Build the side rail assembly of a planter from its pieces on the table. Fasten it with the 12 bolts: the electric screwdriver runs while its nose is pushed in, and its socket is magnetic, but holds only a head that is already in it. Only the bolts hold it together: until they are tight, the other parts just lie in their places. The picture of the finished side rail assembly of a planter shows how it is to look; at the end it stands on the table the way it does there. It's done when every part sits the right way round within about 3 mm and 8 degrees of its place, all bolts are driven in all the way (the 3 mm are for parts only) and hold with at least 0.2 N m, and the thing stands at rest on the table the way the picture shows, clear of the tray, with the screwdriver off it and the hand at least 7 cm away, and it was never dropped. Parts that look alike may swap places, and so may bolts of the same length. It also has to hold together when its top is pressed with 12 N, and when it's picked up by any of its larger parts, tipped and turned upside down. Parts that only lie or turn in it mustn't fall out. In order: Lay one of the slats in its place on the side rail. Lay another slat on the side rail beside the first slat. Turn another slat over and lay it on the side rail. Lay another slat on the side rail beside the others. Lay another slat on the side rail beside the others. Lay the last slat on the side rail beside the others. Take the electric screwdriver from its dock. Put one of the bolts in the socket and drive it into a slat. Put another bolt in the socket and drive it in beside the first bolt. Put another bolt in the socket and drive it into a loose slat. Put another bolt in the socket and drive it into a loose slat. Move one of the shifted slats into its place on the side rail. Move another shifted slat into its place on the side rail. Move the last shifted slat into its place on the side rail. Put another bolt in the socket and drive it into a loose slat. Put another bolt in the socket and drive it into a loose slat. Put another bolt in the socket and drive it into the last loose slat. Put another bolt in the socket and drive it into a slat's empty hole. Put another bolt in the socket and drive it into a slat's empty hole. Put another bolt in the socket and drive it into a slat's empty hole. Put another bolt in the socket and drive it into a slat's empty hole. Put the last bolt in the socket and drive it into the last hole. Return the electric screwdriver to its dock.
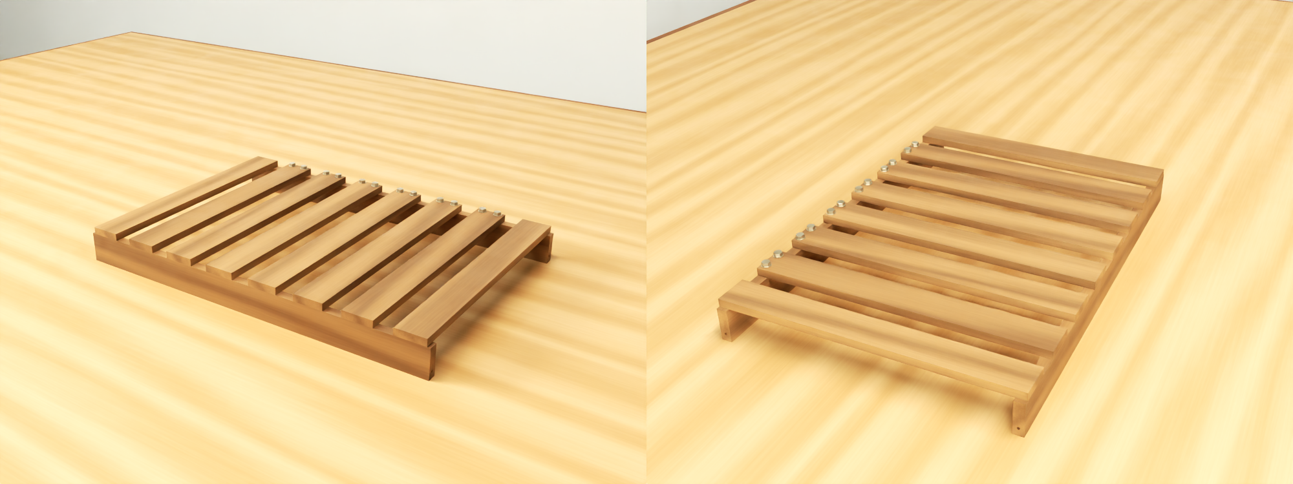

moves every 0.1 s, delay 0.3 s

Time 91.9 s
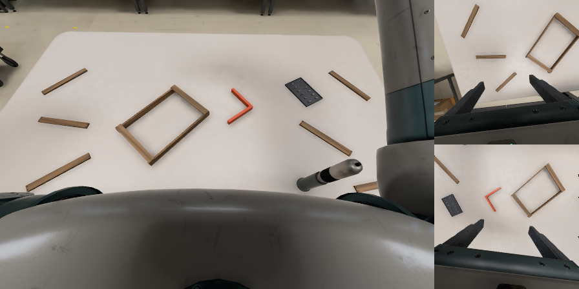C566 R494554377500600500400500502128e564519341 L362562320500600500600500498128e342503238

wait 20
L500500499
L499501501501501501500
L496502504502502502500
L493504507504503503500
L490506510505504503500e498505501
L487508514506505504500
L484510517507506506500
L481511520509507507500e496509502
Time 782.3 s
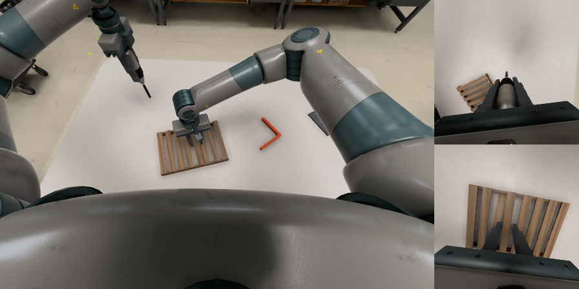C566 R473663323499600500404499473032e551566337 L419614372500600500506500600036e362562311

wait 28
R501501499
R500503500
R500505500
R500506500
R501506499
R501507499
R501507499
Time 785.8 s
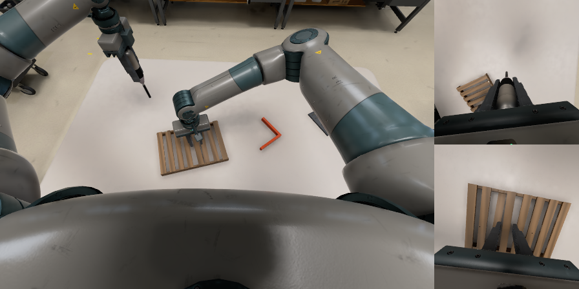C566 R473664323499600500404499473032e551567337 L419614372500600500506500600036e362562311

R500507499
R500507499
R500507499
R501506499
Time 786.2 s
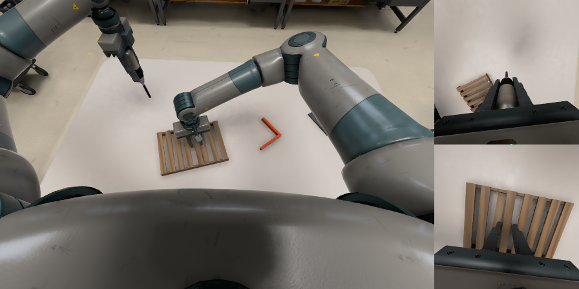C566 R473666323499600500404499473032e551569337 L419614372500600500506500600036e362562311

R501505499
R501505499
R501504499
R501504499
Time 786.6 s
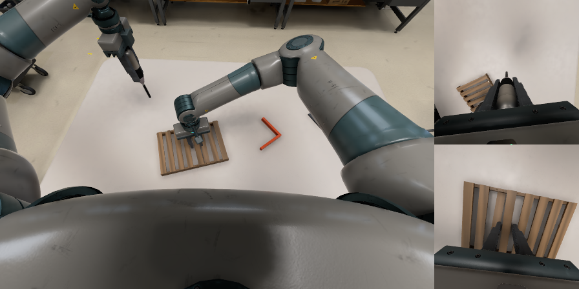C566 R473669323500600500404499473032e550570337 L419614372500600500506500600036e362562311

hold
hold
R501500499500500500490
hold
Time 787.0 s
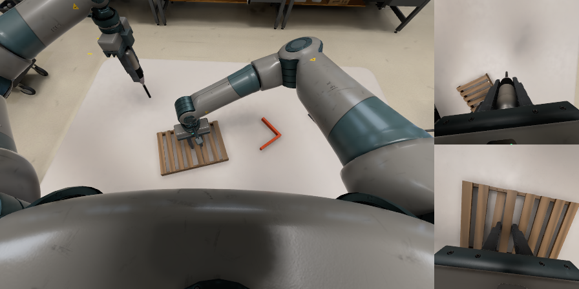C566 R473670323499600500404499473032e550571336 L419614372500600500506500600036e362562311

hold
hold
hold
hold
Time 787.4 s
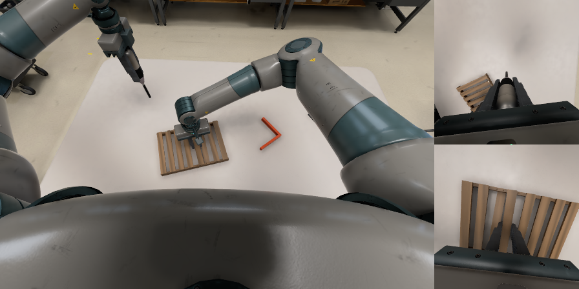C566 R473671323499600500404499473025e550572336 L419614372500600500506500600036e362562311

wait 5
Re503508498
hold
hold
R501498499
R501497499
R501495499
R501494499
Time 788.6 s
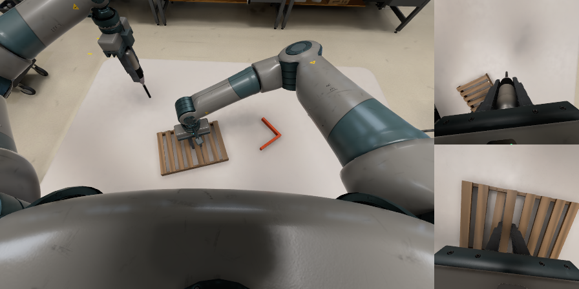C566 R473671323499600499404499473025e551574336 L419614372500600500506500600036e362562311

R500492499
R499492498501501500500
R498491498501502500500
R497492498501503500500
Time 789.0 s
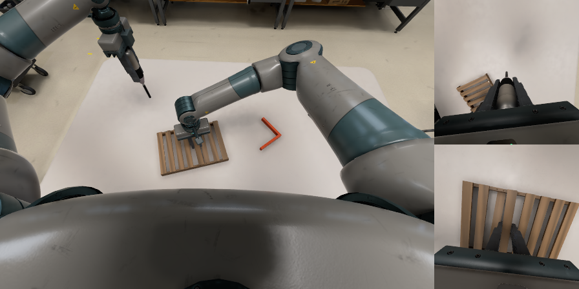C566 R473670323499600500404499473025e551573336 L419614372500600500506500600036e362562311

R498493499
R499495499500502500500
R500496499
hold
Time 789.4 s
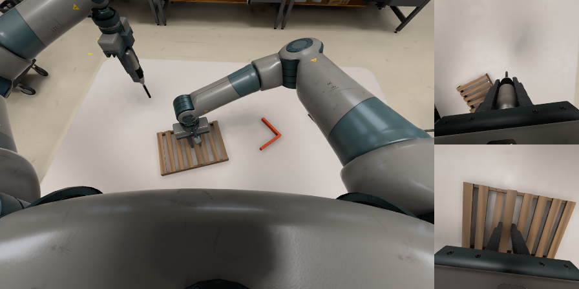C566 R472667323500600500403500475025e550572336 L419614372500600500506500600036e362562311

hold
hold
hold
hold
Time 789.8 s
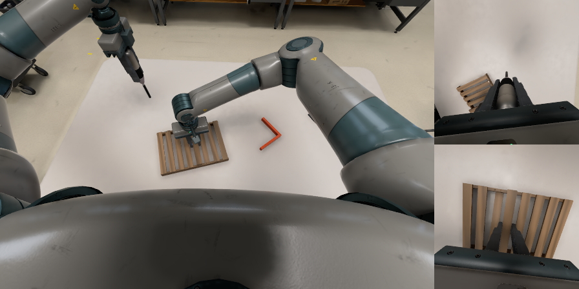C566 R472666323500600500403500477025e550571336 L419614372500600500506500600036e362562311

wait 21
R501501499
R500505499
R500508498
R500510498
R501509498
R501507499
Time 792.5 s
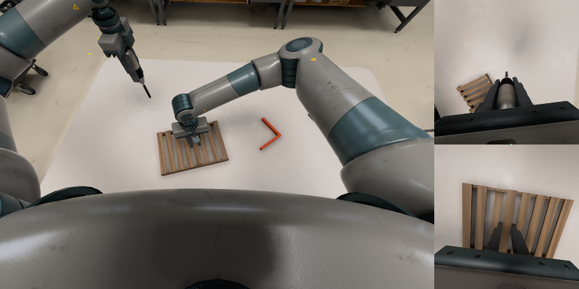C566 R472668323500600500403500477025e550572336 L419614372500600500506500600036e362562311

R501505500
R501504500
R501504499
hold
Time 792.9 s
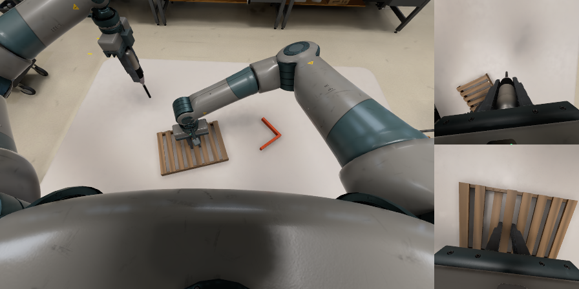C566 R472670323500600500403500477025e550574336 L419614372500600500506500600036e362562311

hold
hold
hold
hold
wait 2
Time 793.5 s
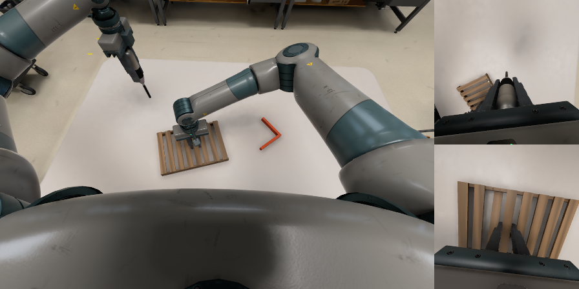C566 R471671323500600500403500477025e550574336 L419614372500600500506500600036e362562312

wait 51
R501500499500500500504
hold
hold
hold
hold
R501498499
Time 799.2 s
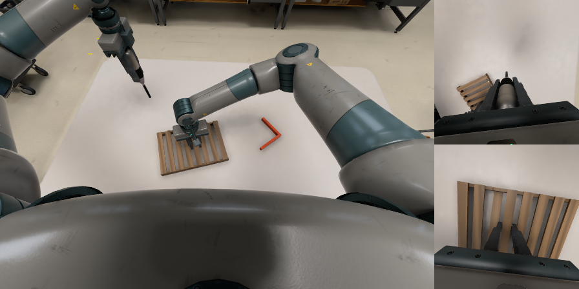C566 R472671323500600500403500477029e550575335 L419614372500600500506500600036e362562312

R501496499
R501493498
R502489498
R502483499
R506479505501500501500
R515482517505500502500
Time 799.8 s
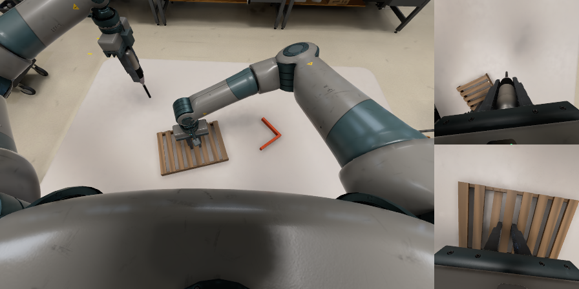C566 R472670323500600500403500477029e550574336 L419614372500600500506500600036e362562311

R523488526509500503500
R524493528510500503500
R520496522508500502500
R512498513505500501500
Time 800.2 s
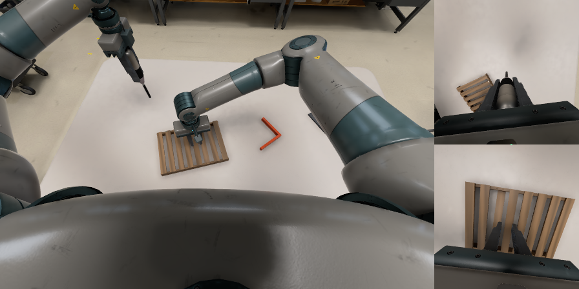C566 R474665325499600503403499477029e552570337 L419614372500600500506500600036e362562312

hold
hold
hold
hold
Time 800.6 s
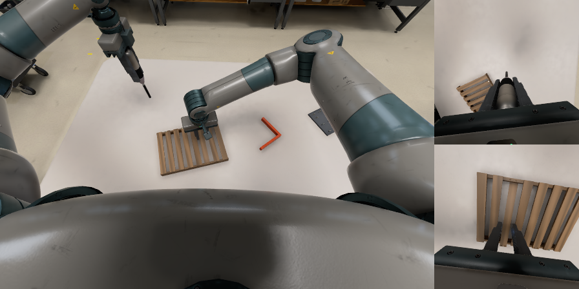C566 R479664332496599511403499476029e560568337 L419614372500600500506500600036e361562311

hold
hold
hold
hold
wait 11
